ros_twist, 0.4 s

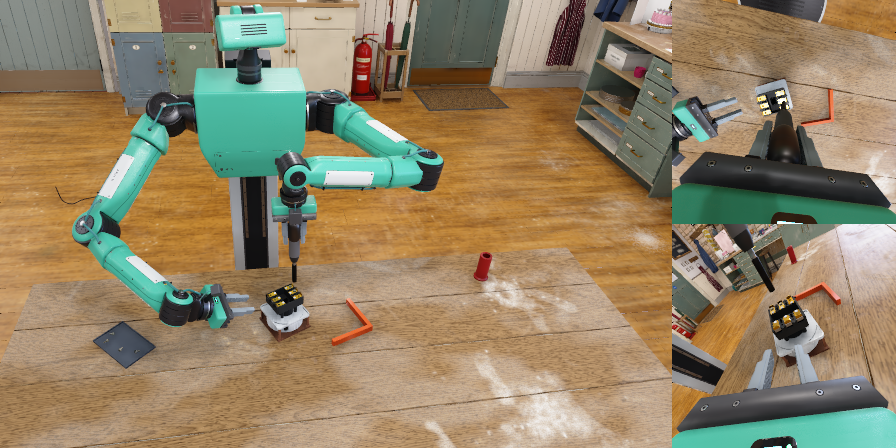R 548 -45 114, -40 82 -41, 91 31 -27, 31. L 503 89 297, -1 1 -100, 0 100 1, 34. Base. Camera 1636 -33 1166, -80 16 -58, 16 99 5

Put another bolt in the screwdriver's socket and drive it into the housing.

right_twist: {linear: {x: 0.003, y: -0.162, z: -0.038}, angular: {x: -0.88, y: 0.56, z: -0.54}}
right_gripper: {position: 0.010}
left_twist: {linear: {x: 0.000, y: -0.001, z: 0.000}, angular: {x: 0.00, y: 0.00, z: 0.00}}
left_gripper: {position: 0.025}
cmd_vel: {linear: {x: 0.000, y: 0.000}, angular: {z: 0.000}}
